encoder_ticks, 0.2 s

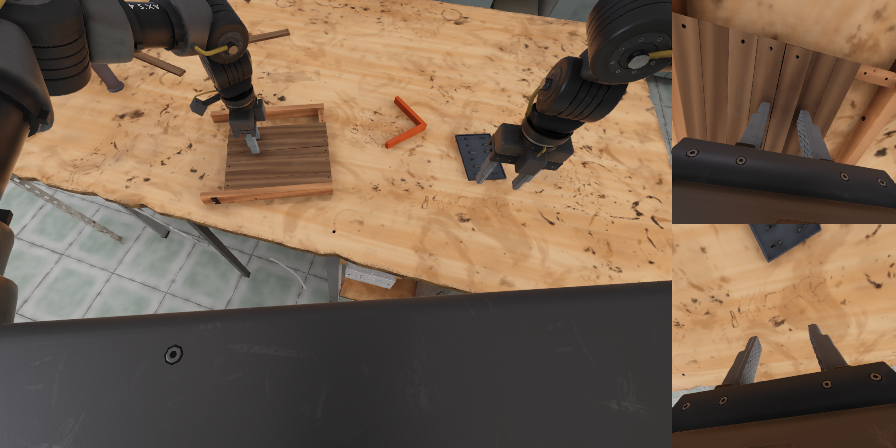R joints 107 53 -116 125 -74 1 -5, 421 -350 130, 0 0 -100, -26 -97 0, 60. L joints 93 10 -120 66 -64 15 60, 623 166 51, 0 0 -100, 100 4 0, 36. Torso joints 694. Base. Camera 112 -4 608, 44 -3 -90, -6 -100 0
3269,2656,723,3474,1205,2061,1985,60,3111,2165,678,2794,1323,2219,2728,36,694,0,0,2048

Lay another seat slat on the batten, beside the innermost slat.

3269,2656,723,3473,1205,2061,1985,60,3116,2158,683,2796,1315,2221,2735,36,694,0,0,2048
